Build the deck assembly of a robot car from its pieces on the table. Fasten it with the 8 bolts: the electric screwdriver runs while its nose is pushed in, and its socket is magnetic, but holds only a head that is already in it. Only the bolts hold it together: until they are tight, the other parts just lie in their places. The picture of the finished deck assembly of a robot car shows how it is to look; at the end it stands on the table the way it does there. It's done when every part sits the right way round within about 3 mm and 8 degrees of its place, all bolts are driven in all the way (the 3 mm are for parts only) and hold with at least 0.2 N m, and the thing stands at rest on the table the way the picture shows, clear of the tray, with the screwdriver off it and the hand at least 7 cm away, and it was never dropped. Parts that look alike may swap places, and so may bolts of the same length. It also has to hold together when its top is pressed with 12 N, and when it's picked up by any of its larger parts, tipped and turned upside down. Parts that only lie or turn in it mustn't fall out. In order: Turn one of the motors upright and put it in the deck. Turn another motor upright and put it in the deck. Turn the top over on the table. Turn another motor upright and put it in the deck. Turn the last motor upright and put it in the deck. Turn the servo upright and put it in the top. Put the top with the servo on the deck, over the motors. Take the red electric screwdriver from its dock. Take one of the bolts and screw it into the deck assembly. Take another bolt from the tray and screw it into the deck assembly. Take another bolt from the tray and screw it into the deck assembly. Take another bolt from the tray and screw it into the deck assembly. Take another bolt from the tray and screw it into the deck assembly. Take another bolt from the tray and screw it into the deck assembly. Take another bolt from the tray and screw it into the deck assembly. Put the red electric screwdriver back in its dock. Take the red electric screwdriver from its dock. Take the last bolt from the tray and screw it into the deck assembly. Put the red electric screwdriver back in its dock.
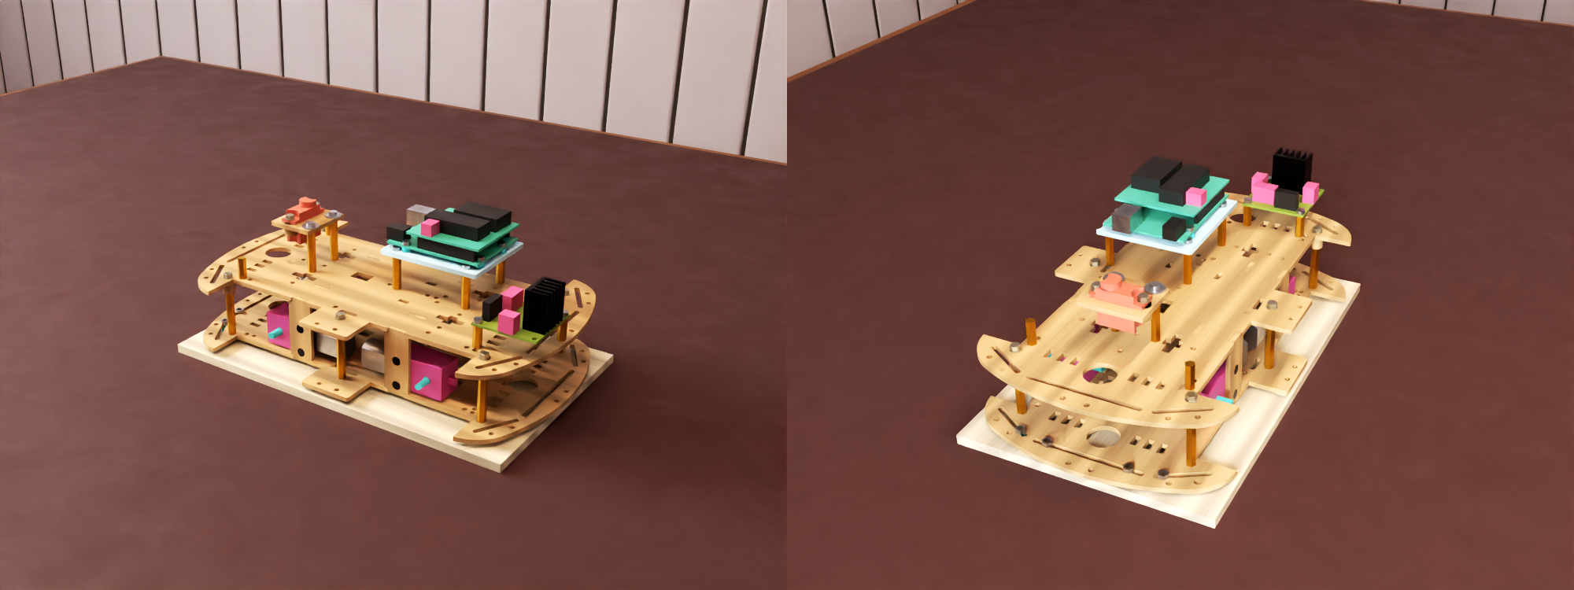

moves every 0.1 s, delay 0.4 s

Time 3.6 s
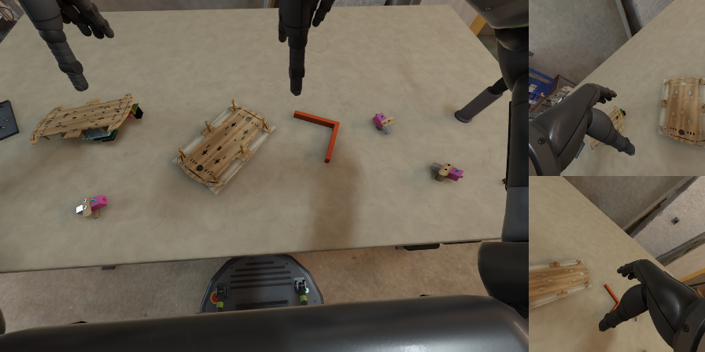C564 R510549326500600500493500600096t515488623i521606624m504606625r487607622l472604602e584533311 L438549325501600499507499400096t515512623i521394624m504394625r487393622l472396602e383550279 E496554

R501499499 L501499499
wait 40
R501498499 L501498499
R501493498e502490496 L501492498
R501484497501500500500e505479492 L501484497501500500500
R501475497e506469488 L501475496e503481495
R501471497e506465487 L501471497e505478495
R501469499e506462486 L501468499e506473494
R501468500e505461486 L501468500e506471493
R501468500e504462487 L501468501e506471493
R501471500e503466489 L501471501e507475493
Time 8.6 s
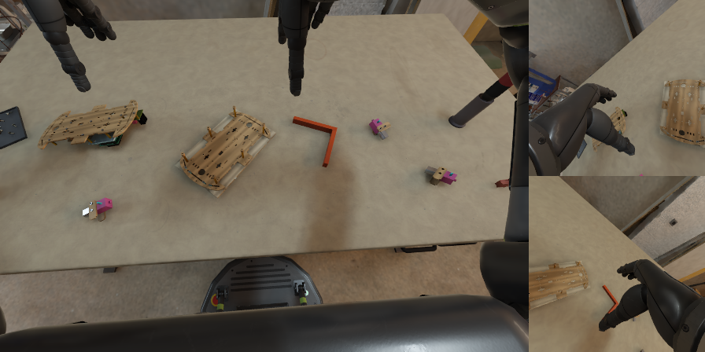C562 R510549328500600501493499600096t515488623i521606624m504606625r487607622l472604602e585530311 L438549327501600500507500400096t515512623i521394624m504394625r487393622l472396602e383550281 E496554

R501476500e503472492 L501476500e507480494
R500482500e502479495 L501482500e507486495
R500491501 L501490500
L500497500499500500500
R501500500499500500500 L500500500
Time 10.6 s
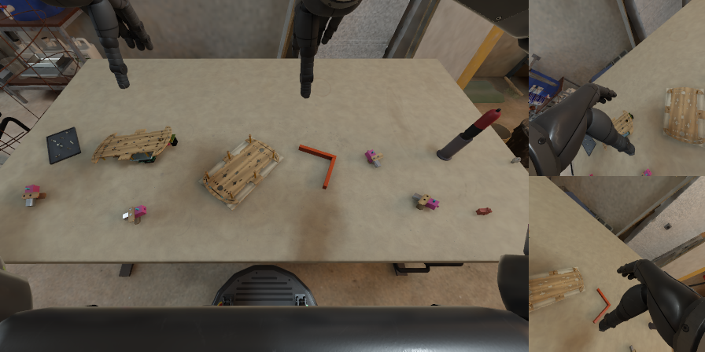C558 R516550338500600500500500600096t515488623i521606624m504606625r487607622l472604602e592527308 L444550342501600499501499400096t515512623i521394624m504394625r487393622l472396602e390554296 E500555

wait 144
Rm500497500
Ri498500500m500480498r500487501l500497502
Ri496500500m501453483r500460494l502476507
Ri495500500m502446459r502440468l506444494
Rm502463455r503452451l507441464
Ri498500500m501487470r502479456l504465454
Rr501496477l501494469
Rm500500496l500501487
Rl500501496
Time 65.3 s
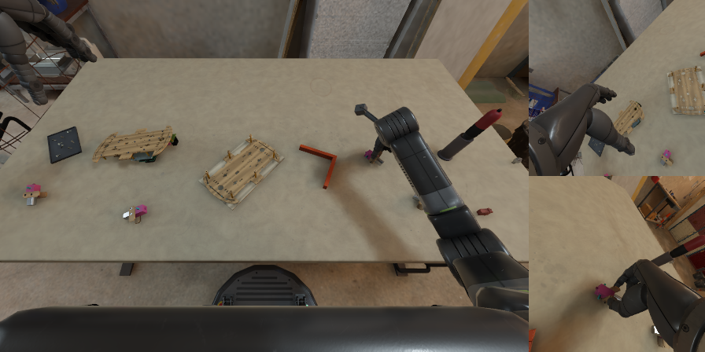C558 R594634361500600500578500562011t515529624i515564625m507545563r490543556l478542551e603606273 L418550332500600500484500401096t515512623i521394624m504394625r487393622l472396602e369549266 E500555

R449489495499478500500
R446494495500478500500
R447497495500479500500
R447498494500479501500t502512497
R448498495500479501500e485502510
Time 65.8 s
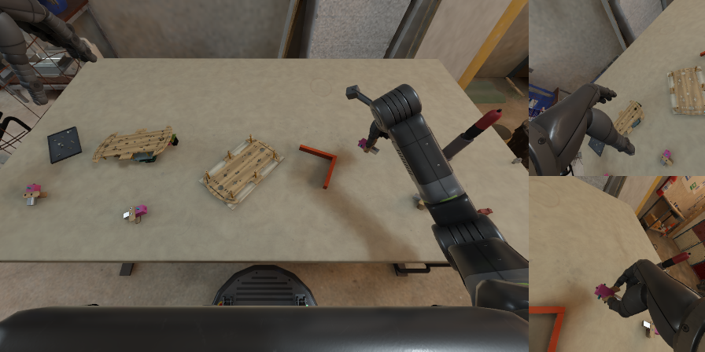C558 R580618359501600500570499572011t515529624i515564625m507545563r490543556l478542551e601603280 L418550332500600500484500401096t515512623i521394624m504394625r487393622l472396602e369549266 E500555

R447498496500480501500
R448499496500480500500t501512497
R447499495500479500500
R448498494500479501500
R448498494500480501500
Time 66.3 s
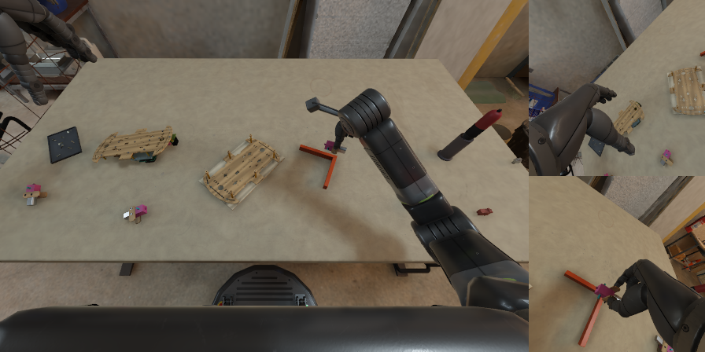C558 R552617357501600500538500593011t516529624i515564625m507545563r490543556l478542551e593605284 L418550332500600499484499401096t515512623i521394624m504394625r487393622l472396602e369549266 E500555

R447499494500480501500
R446500494500479501500e477497513
R448500495500479500500
R448499495500479500500t500511497
R447499495500479501500
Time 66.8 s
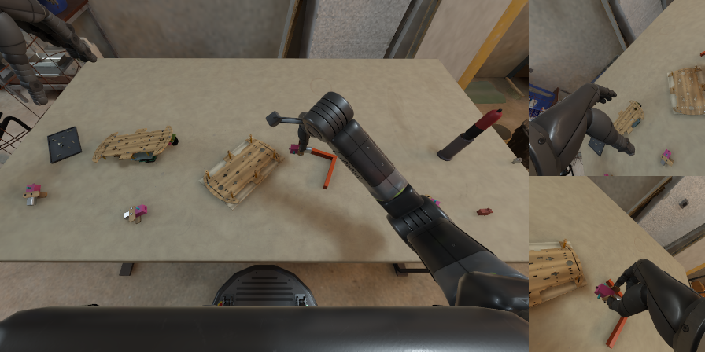C558 R525616354501600500503500600010t516529624i515564625m507545563r490543556l478542551e582606290 L418550332500600500484500401096t515512623i521394624m504394625r487393622l472396602e369549266 E500555

R446500494501480501500
R446500495501480501500
R447499495500480501500
R449501496500479501500
R451506496500478501500
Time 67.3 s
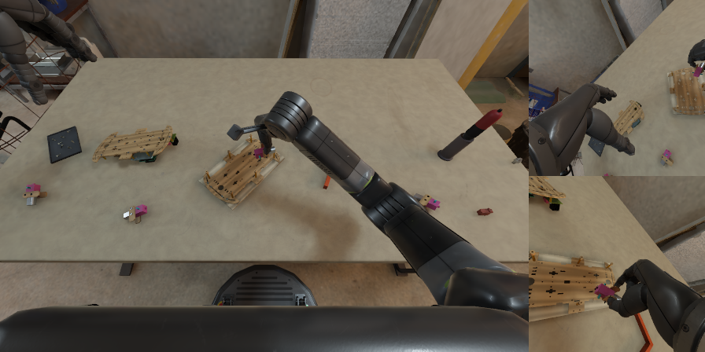C558 R497617351501600500466500594010t515529624i515564625m507545563r490543556l478542551e569604296 L418550332500600500484500401096t515512623i521394624m504394625r487393622l472396602e370549266 E500555

R466514497500481501500
R483520498500485501500
R496517499501491501500
hold
hold
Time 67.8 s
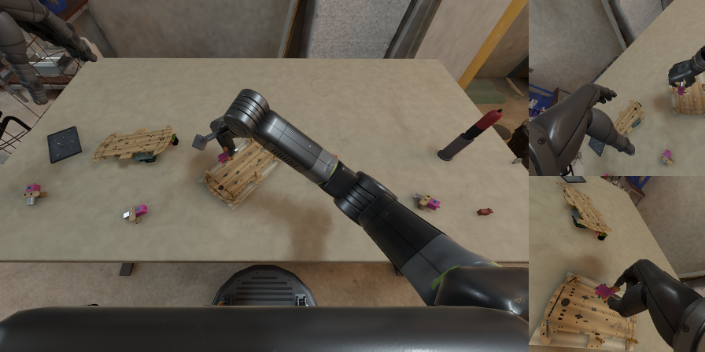C558 R469618348501600500434500575010t515529624i515564625m507545563r490543556l478542551e553600301 L419550332500600500484500401096t515512623i521394624m504394625r487393622l472396602e370549267 E500555

hold
hold
hold
hold
hold
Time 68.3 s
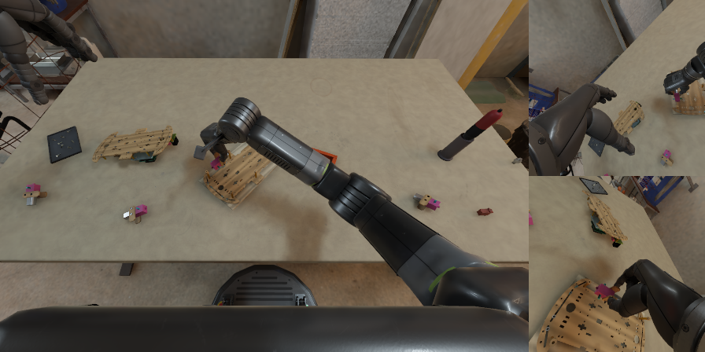C558 R465625348500600501424499565010t515529624i515564625m507545563r490543556l478542551e552601300 L419550332500600500484500401096t515512623i521394624m504394625r487393622l472396602e370549267 E500555

hold
R501499499
hold
hold
hold
hold
hold
hold
hold
hold
hold
hold
hold
hold
hold
hold
hold
hold
hold
hold
hold
hold
hold
hold
hold
Rt501512497
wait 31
R502502501497500501500
R506510505489499503500
R508517507485499504500
R507516506488499503500
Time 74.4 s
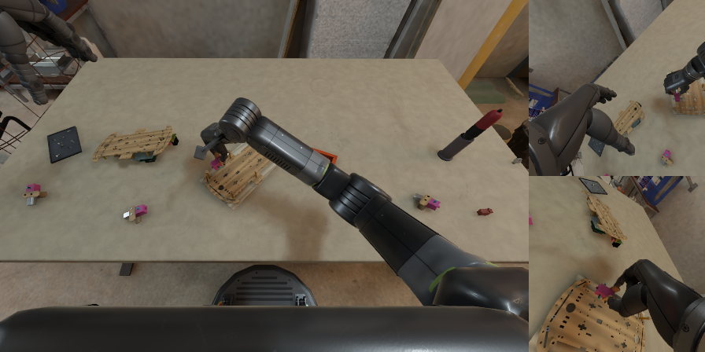C558 R465625348500600501424499565010t515529624i515564625m507545563r490543556l478542551e552601300 L419550332500600500484500401096t515512623i521394624m504394625r487393622l472396602e370549267 E500555

R504512502493499502500
hold
R501501499500500500500
hold
hold
